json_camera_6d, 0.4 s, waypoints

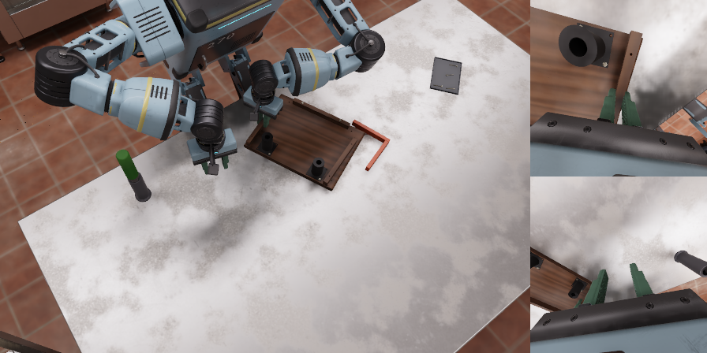R -129 -26 1175, -1 47 88, -94 30 -17, 40. L -7 -174 1423, -1 48 87, -86 -44 24, 12. Base. Camera 1961, 1 -48 -88
{"right": {"position": [-0.129, -0.026, 1.175], "rotation": [0.345, 0.828, -0.442, -0.939, 0.298, -0.175], "gripper": 0.040}, "left": {"position": [-0.007, -0.174, 1.423], "rotation": [-0.503, 0.754, -0.422, -0.864, -0.443, 0.239], "gripper": 0.012}, "base": [0.000, 0.000, 0.000]}

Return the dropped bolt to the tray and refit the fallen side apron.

{"right": {"position": [-0.129, -0.026, 1.175], "rotation": [0.345, 0.828, -0.442, -0.939, 0.297, -0.175], "gripper": 0.040}, "left": {"position": [-0.007, -0.171, 1.427], "rotation": [-0.504, 0.753, -0.422, -0.864, -0.444, 0.239], "gripper": 0.000}, "base": [0.000, 0.000, 0.000]}
